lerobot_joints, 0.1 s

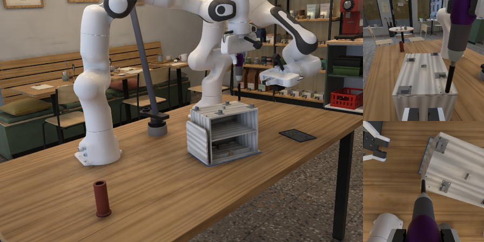R joints 44 10 11 99 -2 71 55, 419 136 1138, 0 0 -100, 1 -100 0, 36. L joints 26 16 -33 126 68 106 34, 505 210 1038, -34 -93 -16, -94 34 0, 10. Camera 1325 -1063 1343, -70 65 -30, 69 72 -6
{"right_j1.pos": 43.8, "right_j2.pos": 9.7, "right_j3.pos": 11.3, "right_j4.pos": 99.4, "right_j5.pos": -2.4, "right_j6.pos": 70.9, "right_j7.pos": 55.2, "right_grip.pos": 46, "left_j1.pos": 25.5, "left_j2.pos": 16.2, "left_j3.pos": -33.4, "left_j4.pos": 125.6, "left_j5.pos": 68.4, "left_j6.pos": 105.8, "left_j7.pos": 33.5, "left_grip.pos": 12}

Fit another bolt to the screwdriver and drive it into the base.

{"right_j1.pos": 44.0, "right_j2.pos": 9.6, "right_j3.pos": 11.5, "right_j4.pos": 99.5, "right_j5.pos": -2.4, "right_j6.pos": 70.9, "right_j7.pos": 55.6, "right_grip.pos": 33, "left_j1.pos": 25.6, "left_j2.pos": 16.2, "left_j3.pos": -33.5, "left_j4.pos": 125.7, "left_j5.pos": 68.3, "left_j6.pos": 105.7, "left_j7.pos": 33.6, "left_grip.pos": 12}
